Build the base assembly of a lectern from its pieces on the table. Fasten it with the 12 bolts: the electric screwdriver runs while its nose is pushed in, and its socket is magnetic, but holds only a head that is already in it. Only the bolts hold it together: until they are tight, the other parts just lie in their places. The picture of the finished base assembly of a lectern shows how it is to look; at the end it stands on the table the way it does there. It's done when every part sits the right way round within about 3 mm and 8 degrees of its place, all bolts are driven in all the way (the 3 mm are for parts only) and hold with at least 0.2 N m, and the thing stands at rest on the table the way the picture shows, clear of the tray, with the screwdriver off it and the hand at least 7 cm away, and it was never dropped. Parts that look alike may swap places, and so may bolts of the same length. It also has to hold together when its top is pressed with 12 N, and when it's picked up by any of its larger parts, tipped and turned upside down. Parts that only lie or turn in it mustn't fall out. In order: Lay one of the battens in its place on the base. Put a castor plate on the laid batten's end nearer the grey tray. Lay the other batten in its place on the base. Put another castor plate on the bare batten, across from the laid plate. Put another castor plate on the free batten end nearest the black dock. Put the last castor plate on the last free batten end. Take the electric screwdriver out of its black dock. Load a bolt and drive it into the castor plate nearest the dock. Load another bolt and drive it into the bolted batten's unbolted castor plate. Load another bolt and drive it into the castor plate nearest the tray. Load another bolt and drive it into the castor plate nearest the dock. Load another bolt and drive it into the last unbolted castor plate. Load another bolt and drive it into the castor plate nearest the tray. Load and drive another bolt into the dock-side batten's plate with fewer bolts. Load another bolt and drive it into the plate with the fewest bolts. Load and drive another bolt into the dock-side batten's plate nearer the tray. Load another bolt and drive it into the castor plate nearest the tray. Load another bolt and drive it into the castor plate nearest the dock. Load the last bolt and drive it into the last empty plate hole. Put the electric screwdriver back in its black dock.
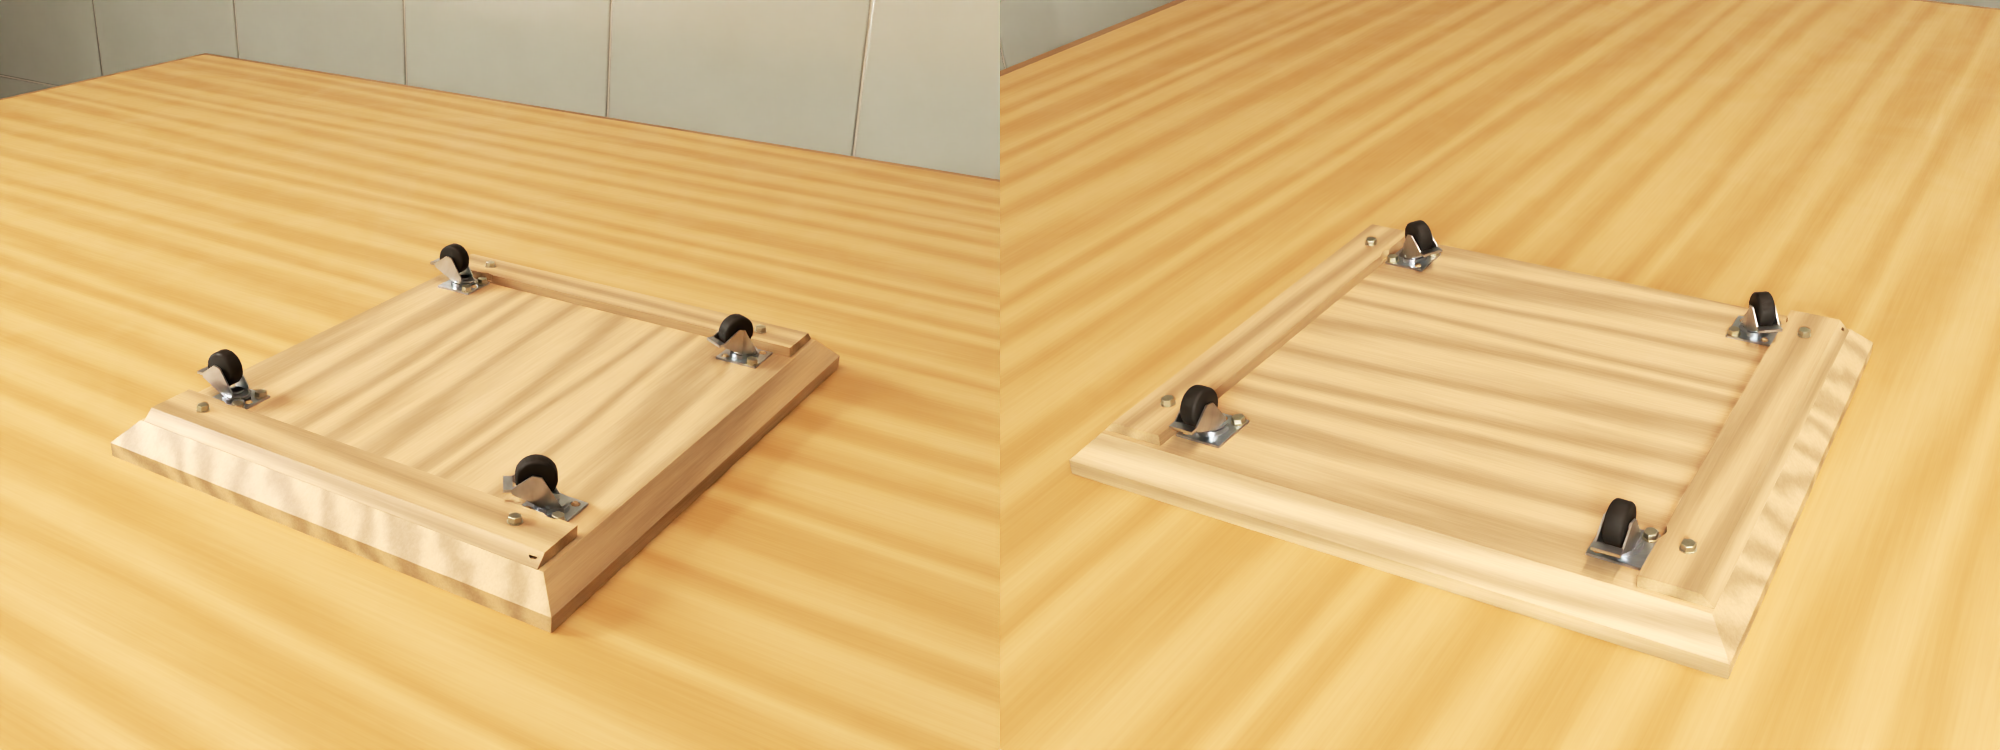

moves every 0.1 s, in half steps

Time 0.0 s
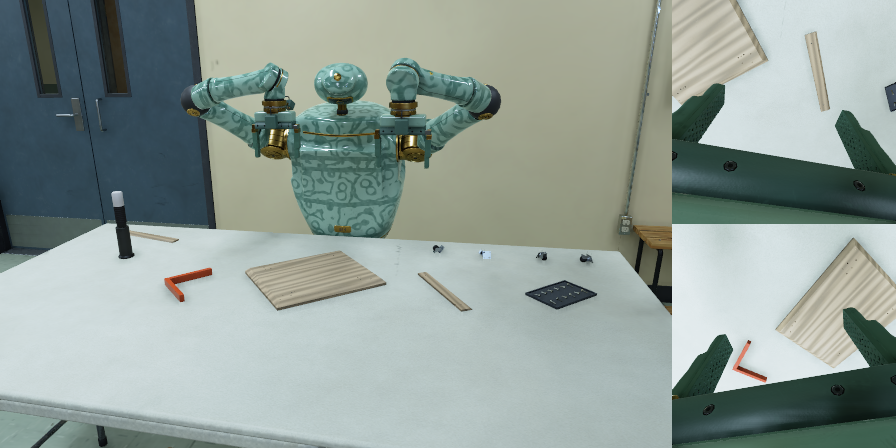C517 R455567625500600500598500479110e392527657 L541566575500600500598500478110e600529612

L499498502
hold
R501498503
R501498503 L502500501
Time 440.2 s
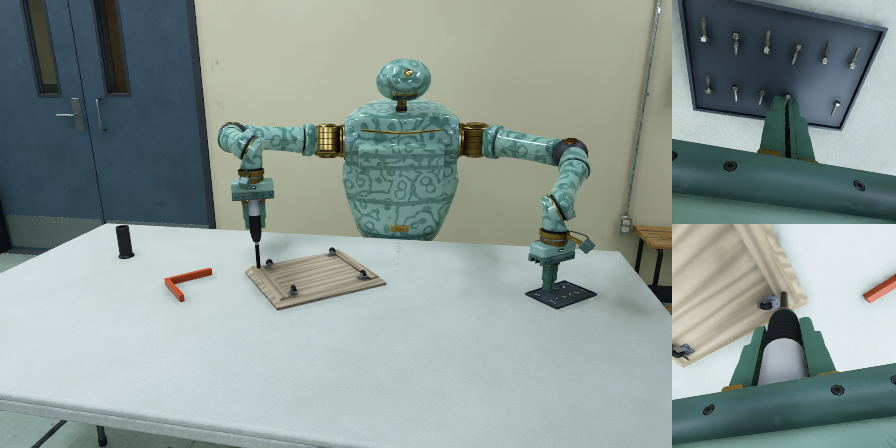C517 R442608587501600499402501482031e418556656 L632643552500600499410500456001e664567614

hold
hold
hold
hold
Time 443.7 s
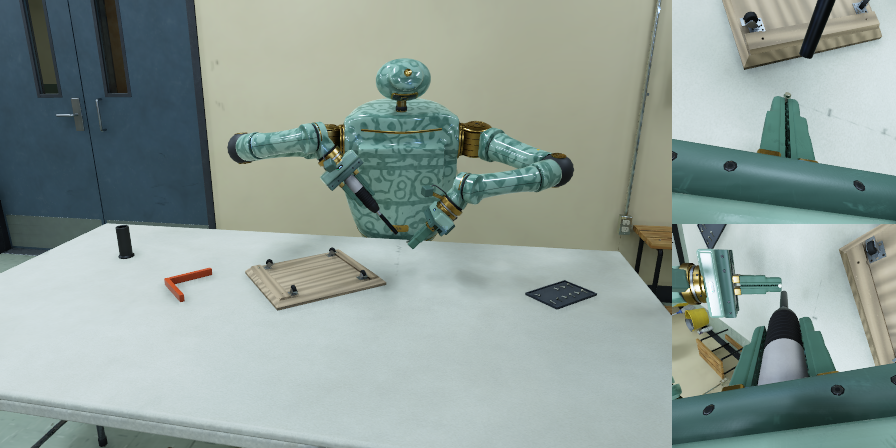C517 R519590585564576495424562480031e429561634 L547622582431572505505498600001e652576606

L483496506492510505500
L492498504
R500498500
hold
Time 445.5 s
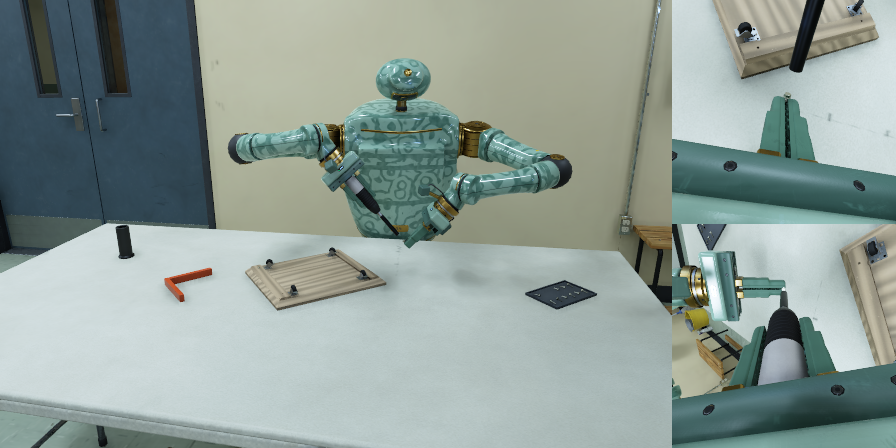C517 R520591585564576495424562480031e430561633 L545621582430572505508501600001e651577605

R508506501
R508506501
R508506501
R508506501
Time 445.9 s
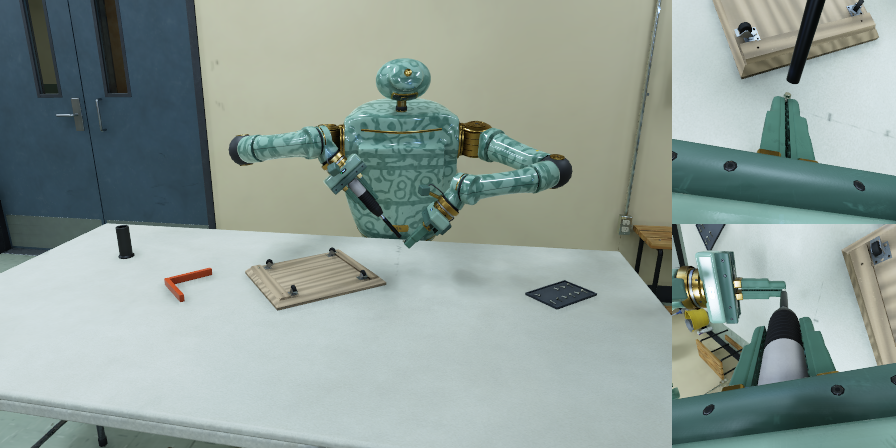C517 R522593585564576495424562480031e430562632 L545621582430572505508501600001e651577605

R506506500
R504504500
R504504501
R504504501
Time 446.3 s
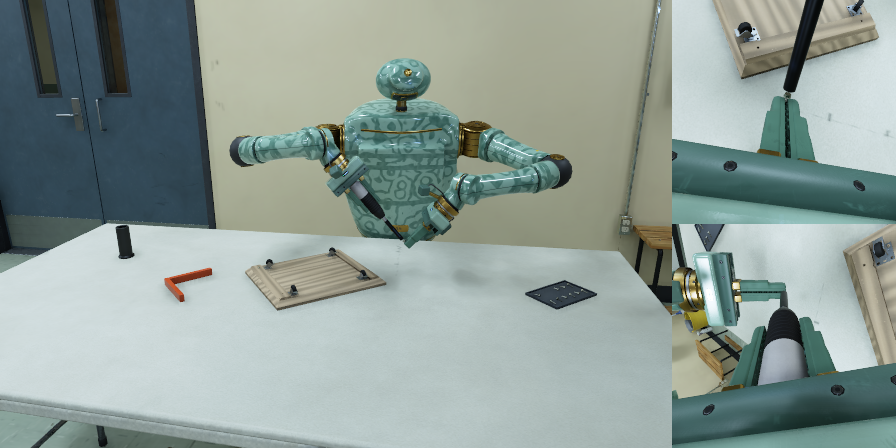C517 R523594584564576495424562480031e431563632 L545621582430572505508501600001e651577605

R504502501
R504500501
R504502501
hold
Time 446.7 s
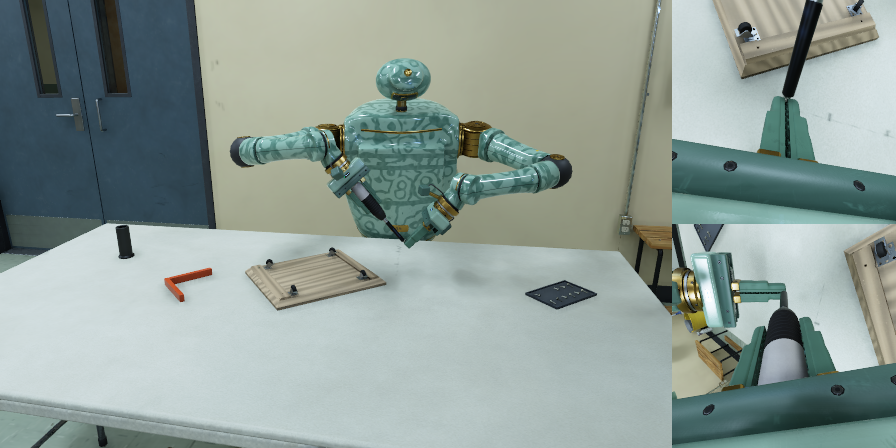C517 R524595584564576495424562480031e431563631 L545622582431572505508500600001e651577605

R504502501 L499496502
R499496502 L499496502
L499496502
hold
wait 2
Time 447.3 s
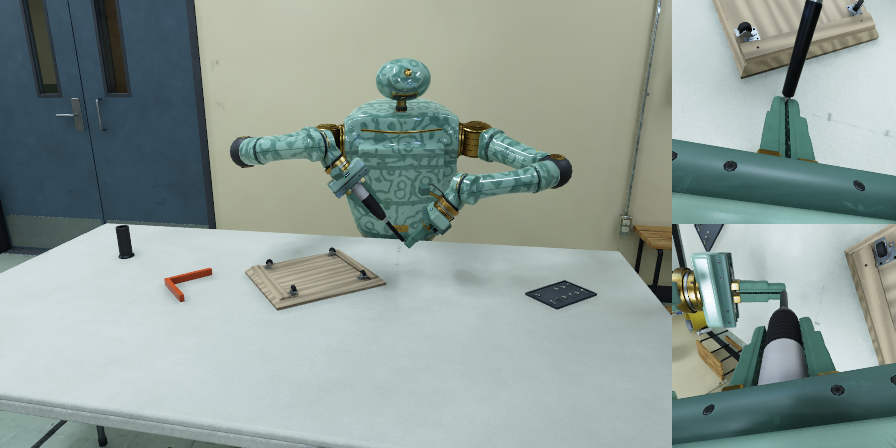C517 R523595584565576495425563480031e431563631 L545621582431572505508501600001e651577605

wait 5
R501500503
R504502501
R504504501
R506506500
R508506501
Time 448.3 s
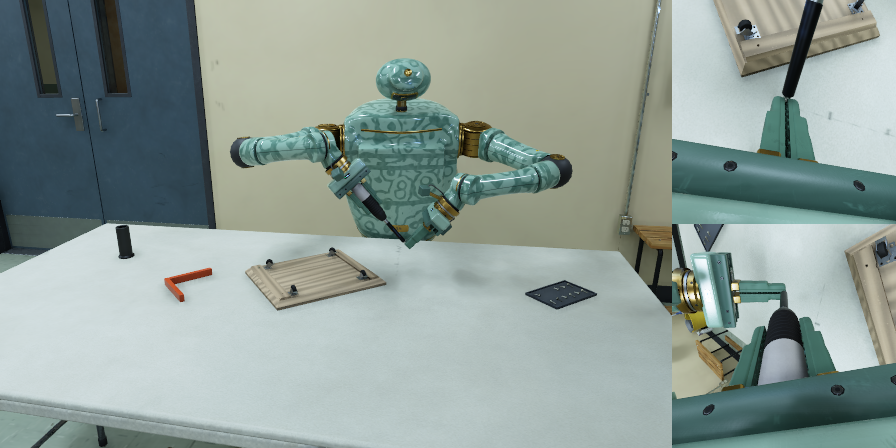C517 R524596584565576495425563480031e432563631 L546622582431572505508500600001e651577605

R508506501
R508506501
R506506502
R506506502
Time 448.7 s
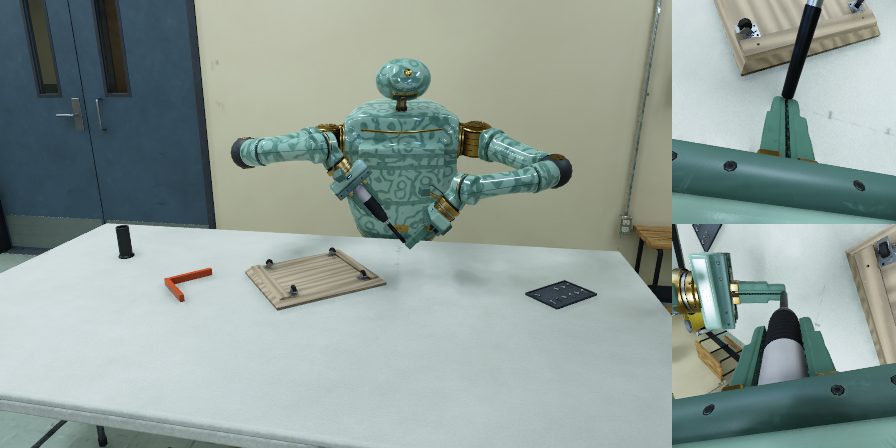C517 R525597584564576495424562480031e432564630 L546622582431572505508500600001e651577605

hold
hold
hold
hold
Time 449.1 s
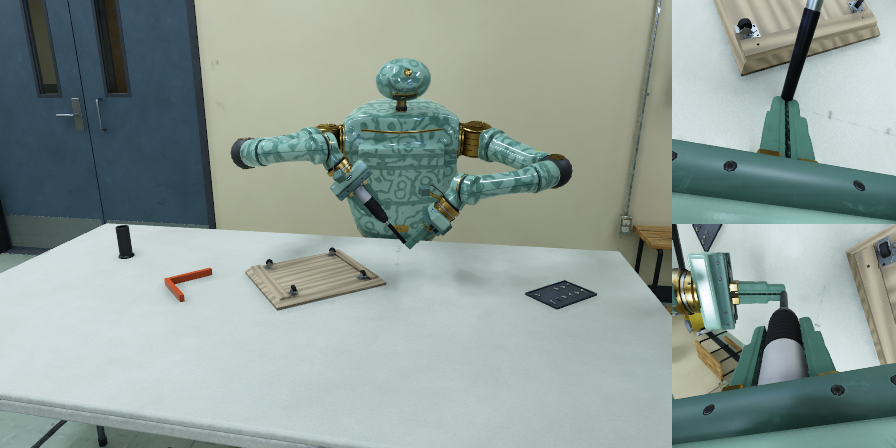C517 R525597584564576494424562480031e432564630 L546622582431572505508500600001e651577605

hold
hold
hold
hold
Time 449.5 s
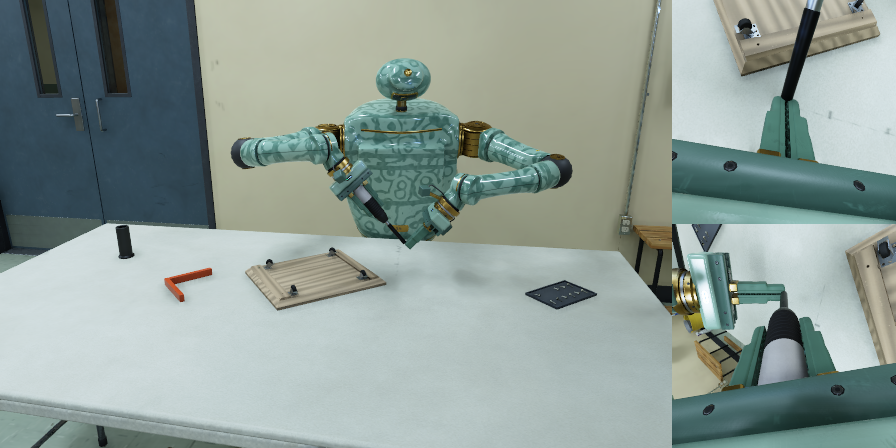C517 R525597584564576494424562480031e432564630 L546622582431572505508500600001e651577605

hold
hold
hold
hold
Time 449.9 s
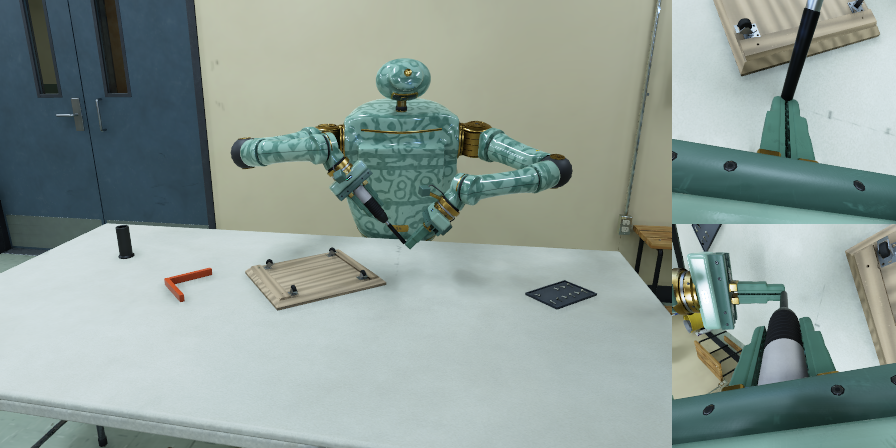C517 R525597584564576494424562480031e432564630 L546622582431572505508500600001e651577605

R501500503 L496496500499500502514
R501498503 L496496500499500502511
R501496503
hold
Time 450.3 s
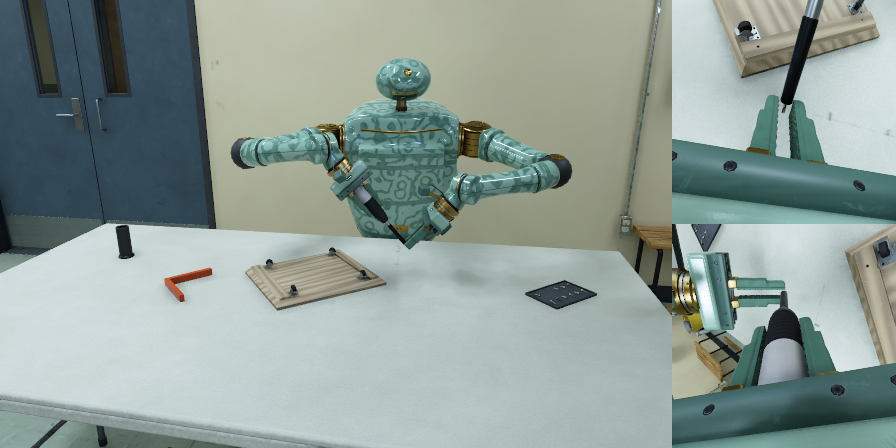C517 R525597584564576494424562480031e432564630 L545622582431572505508501600012e650577605

R499496502
R499496502
hold
hold
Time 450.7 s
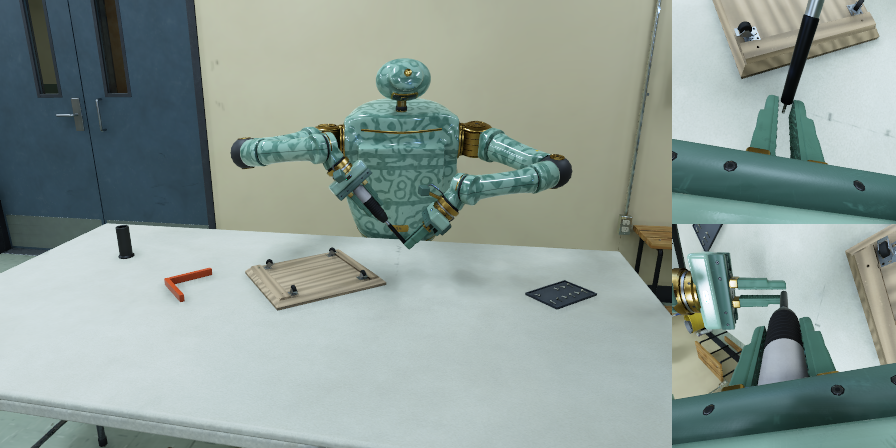C517 R525597584564576494424562480031e432564630 L545622582431572505508500600012e650577605

R499496502503498499500
hold
hold
hold
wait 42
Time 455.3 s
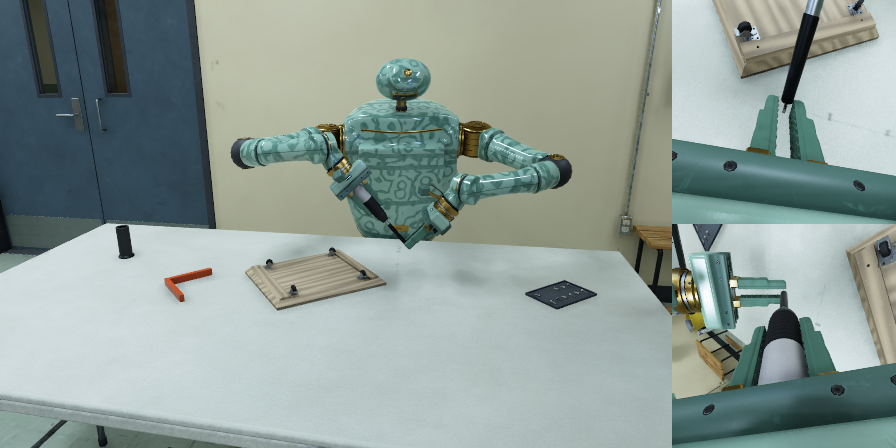C517 R525596584565576495425563480031e432564630 L545622582431572505508500600012e650577605

R499496504 L504496501
R495492502 L508490501
R485486499499500502500 L518486496503498499500
R475482493500500504500 L530484494506494496500
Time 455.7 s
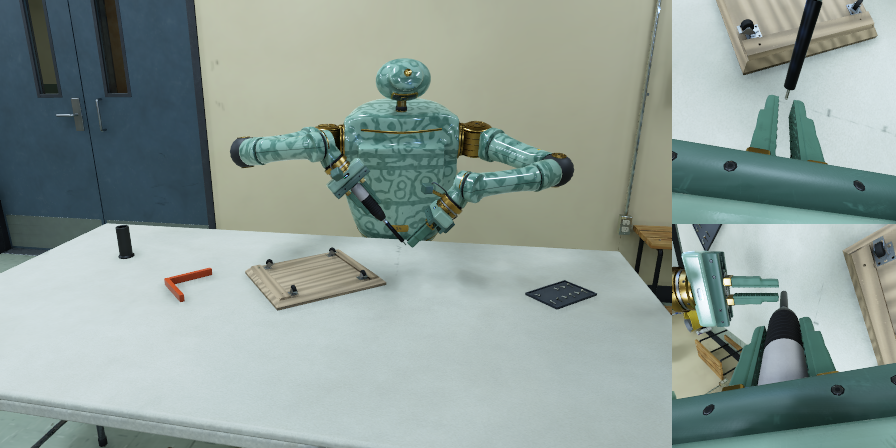C517 R522595584564577495424562480031e431563631 L548620581431572505507499600012e652576606

R461480485500500511500 L547484490512484492500
R445478475502500518500 L564488483518476487500
R431480462502500524500 L579496476526464482500
R417484448502500529500 L592506470532452476497
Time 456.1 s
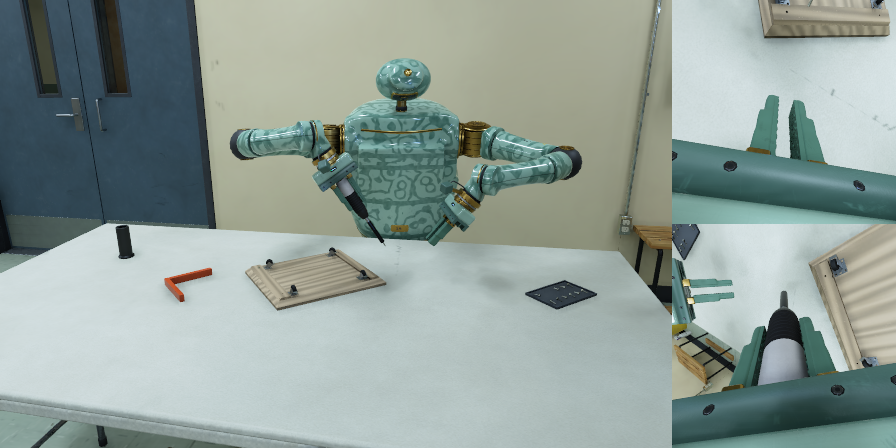C517 R510591577552585496416551481031e432558631 L563618577438578503484484597010e659572610

R409490441503500533500 L602514467536444471506
R404496437502500535500 L608518467538438467500
R400500435501500537500 L612518467536434466500
R398500437503500537500 L612518467533432468500
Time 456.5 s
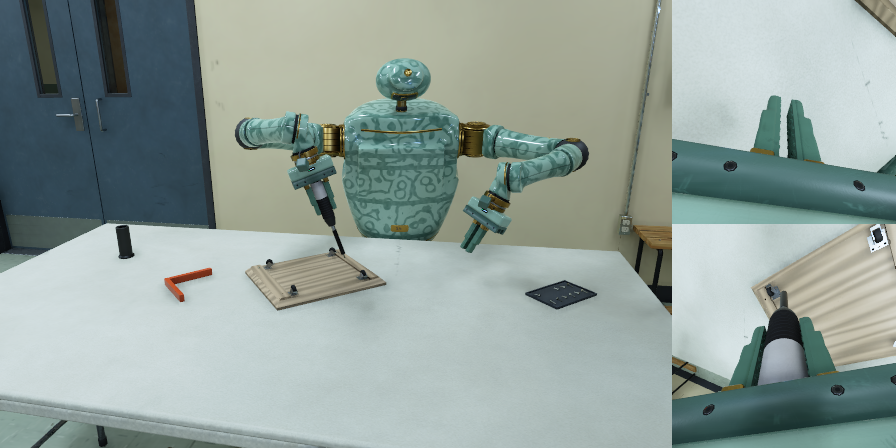C517 R489591563530596499406529481031e437549627 L586622570456590501439469572008e665568615

R401504438503500537500 L612516469528430470500
R409510441502500535500 L612516469524428469500e516478514
R423518450500500530500 L613516465523426468500
R437524462500500523500 L614516463518426468500
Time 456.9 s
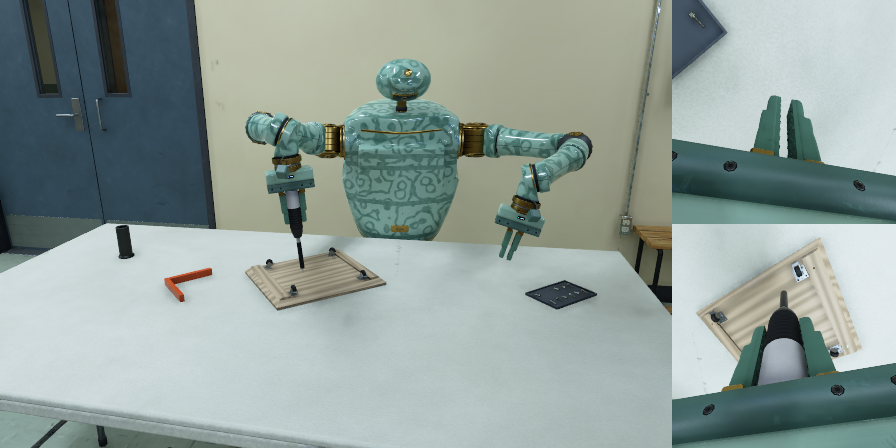C517 R471595551507600500402507481031e446545621 L610626563475597500406476524008e669564618

R457528473500500517500 L611520464513426471500
R474528484500500511500 L607526465509430471500
R488526493 L593532468505438474500
R494520498 L574536478504450478500
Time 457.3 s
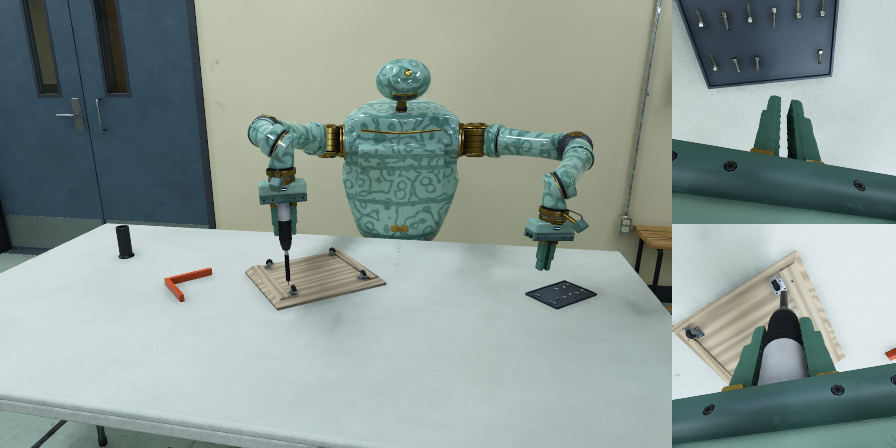C517 R467601548501600501402501481031e449547618 L631632557493600499403494475008e670564619

R499512502 L554534486502464484500
R501504503 L535530492500476489500
L518522496498488493500
R499498502 L506514500499496497500
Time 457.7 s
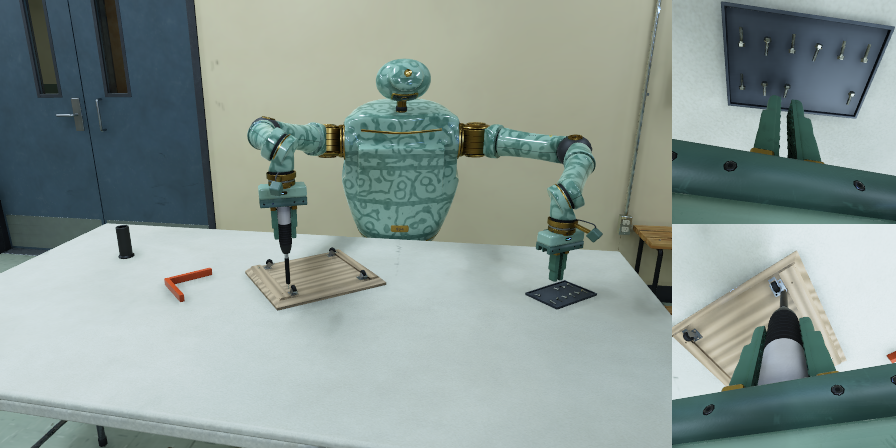C517 R467602548501600501402501481031e449548618 L638637555500600499408500461008e669566618

L502508501
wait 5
L499498502
hold
hold
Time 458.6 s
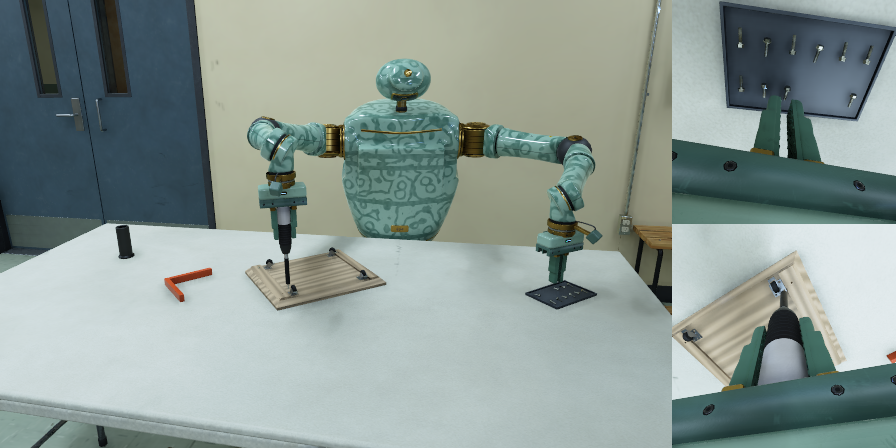C517 R467603548501600501402501481031e449548618 L638638555500600499408500461008e669566618

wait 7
R499498502
R499502504
R499506504
R499506502
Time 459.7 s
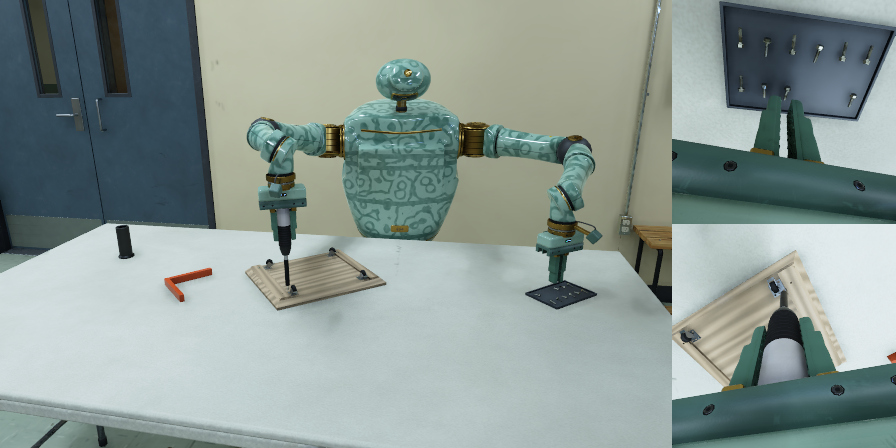C517 R466604548501600501402501481031e448549618 L638638555500600499408500461008e669566618

R499506502
R501504503
R501504503
hold
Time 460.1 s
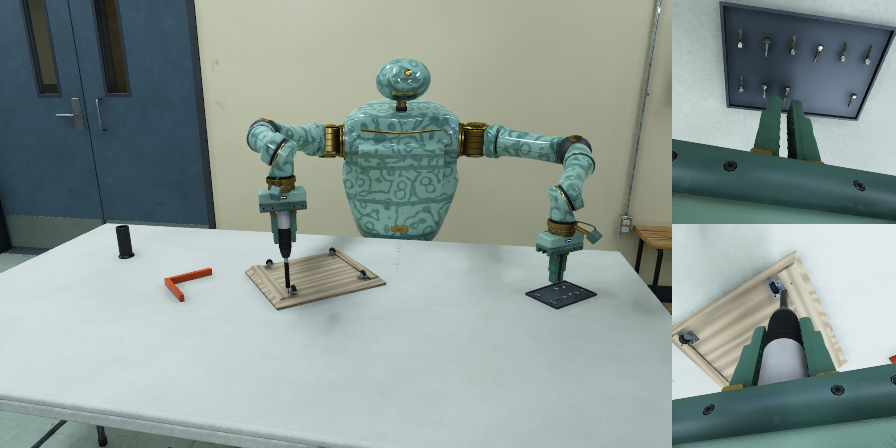C517 R466605548501600501402501481031e448549618 L638638555500600499408500461008e669566618

R499500502
R499500502
R499502502
hold
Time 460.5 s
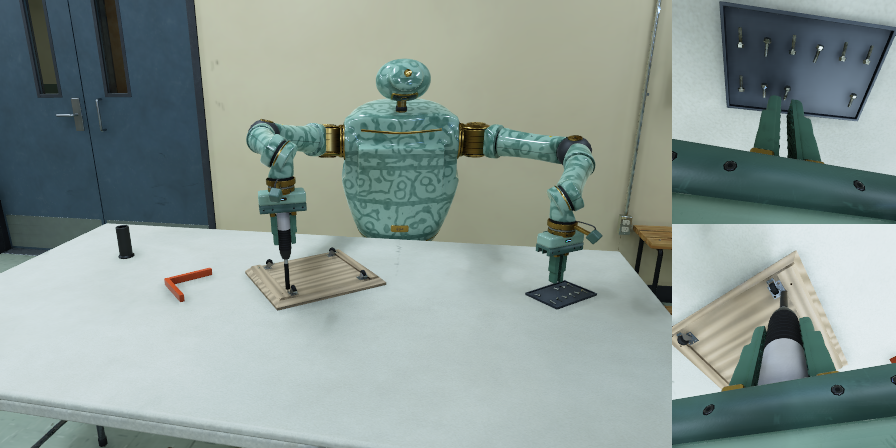C517 R466606548501600501402501481031e448550618 L638638555500600499408500461008e669566618

R501500503499500502500
R501500503
R500502500
R500502500
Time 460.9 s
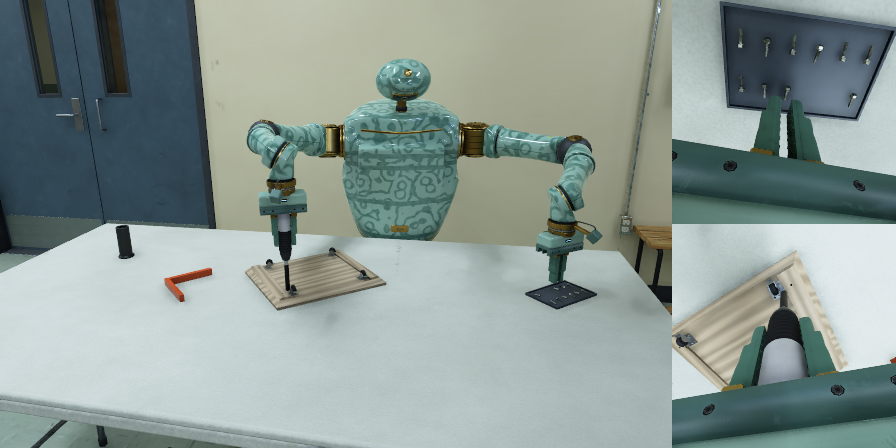C517 R466607548501600500402501481031e448550618 L638638555500600499408500461008e669566618

R500502500
R501502503
R499496502
hold
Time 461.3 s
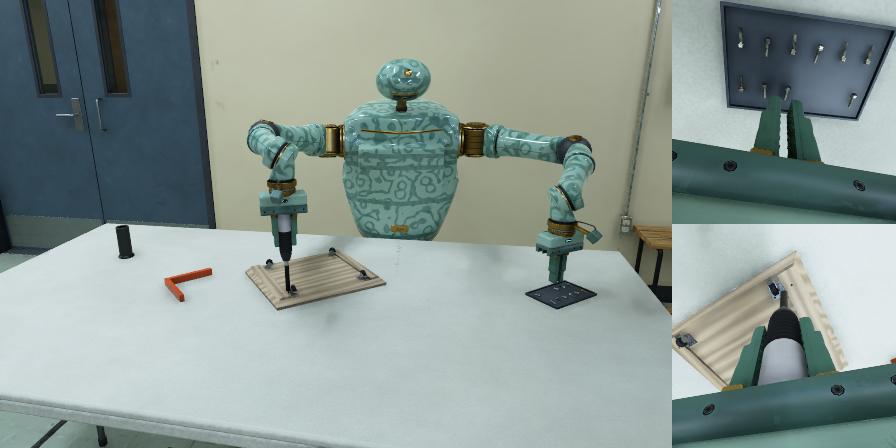C517 R466607548500600500402501481031e448550618 L638638555500600499408500461008e669566618

hold
hold
hold
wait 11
R499502502
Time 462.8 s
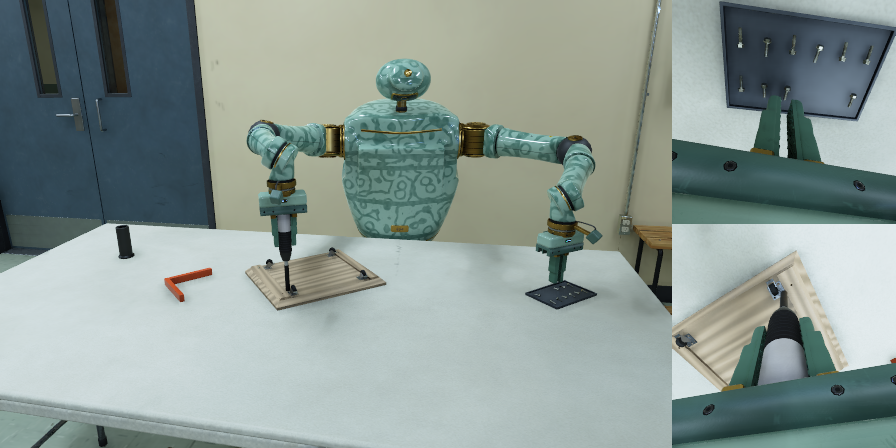C517 R466607548501600500402501481031e448550618 L638638555500600499408500461008e669566618

R499508502
R499512502
R500512500
hold
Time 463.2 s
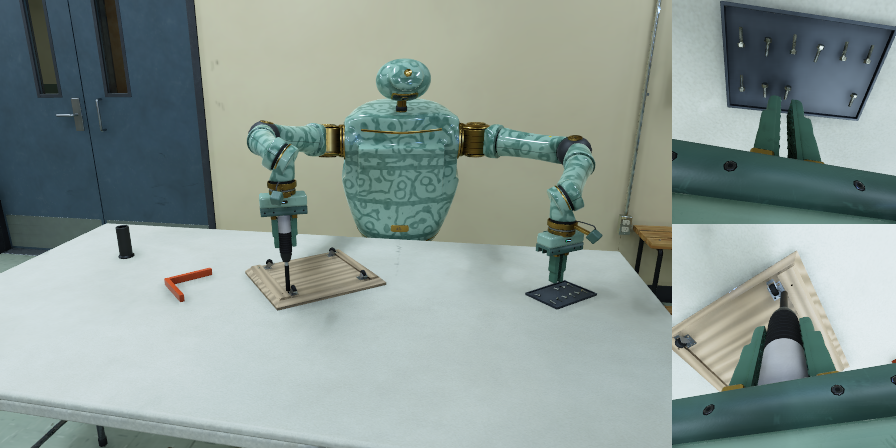C517 R466608548500600500402500481031e448551618 L638638555500600499408500461008e669566618

hold
hold
hold
hold
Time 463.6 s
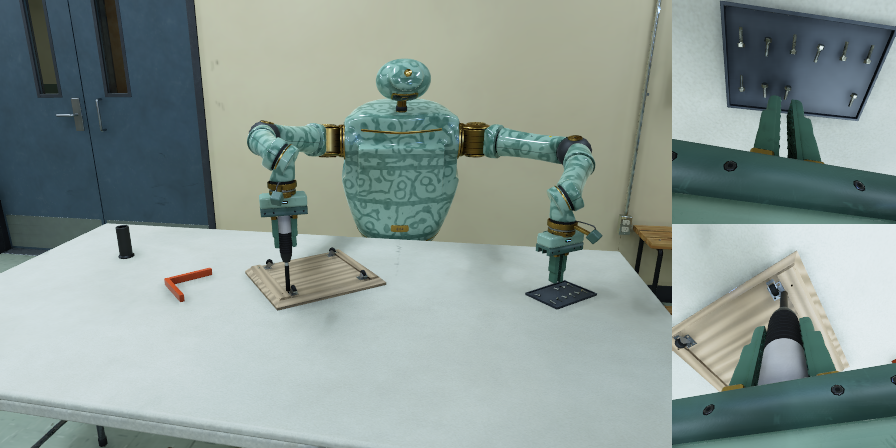C517 R467608548500600500402500481031e448551618 L638638555500600499408500461008e669566618

hold
hold
R499508502 L500500500
R499510502 L498504499
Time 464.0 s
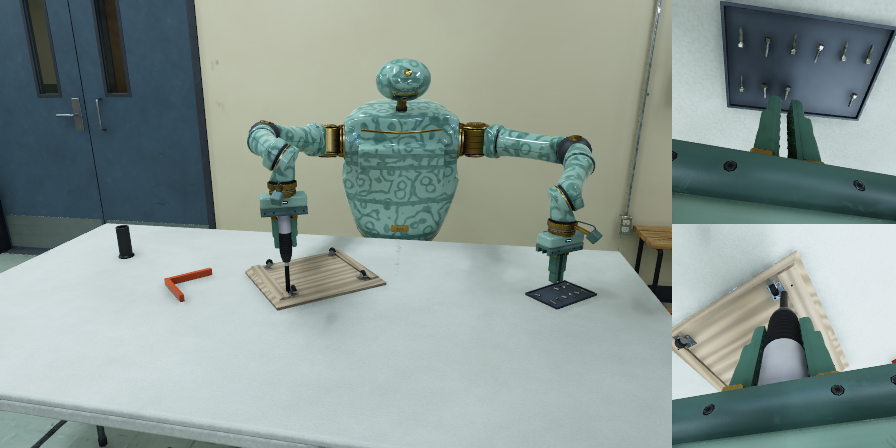C517 R467608548500600500402500481031e448551618 L638638555500600499408500461008e669566618

L497508501
L497510501
R498510499 L500510500
L500510500
